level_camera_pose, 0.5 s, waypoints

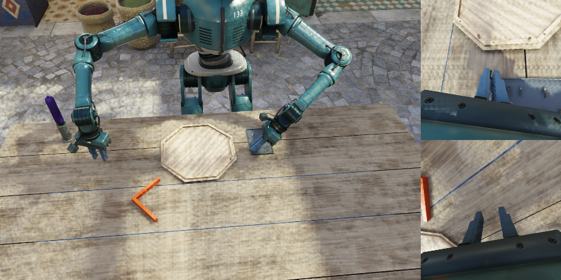R -411 952 768, 0 100 0, -97 0 26, 30. L 181 1015 869, -64 75 -17, 5 26 96, 6. Base. Camera 1064, 0 75 67, 100 0 0
R397738442500600500403500526030 L545754467436575483505526596006 B500500500

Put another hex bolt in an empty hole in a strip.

L526751455482592466548539579000
